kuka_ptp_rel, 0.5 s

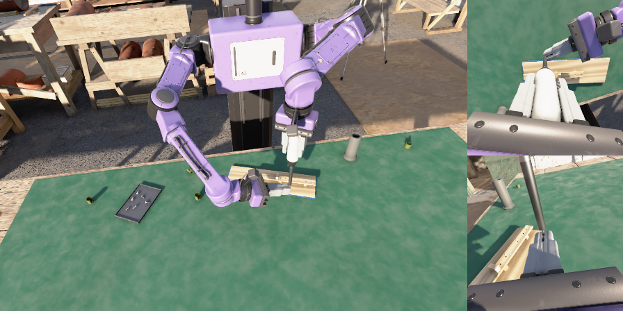R joints 82 25 66 61 25 -65 84, 582 7 78, -8 96 -26, 100 9 0, 1. L joints 119 5 62 60 -21 -103 -135, 581 19 246, 0 0 -100, -55 -83 0, 32. Torso joints 680. Base. Camera 1143 -174 779, -73 4 -68, 11 99 -7

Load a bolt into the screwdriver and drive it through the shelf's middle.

R: GRIP(0.0)
L: PTP_REL {A1 -0.87, A2 0.38, A3 1.61, A4 0.22, A5 -1.69, A6 -0.75, A7 -9.16}
L: GRIP(21.8)
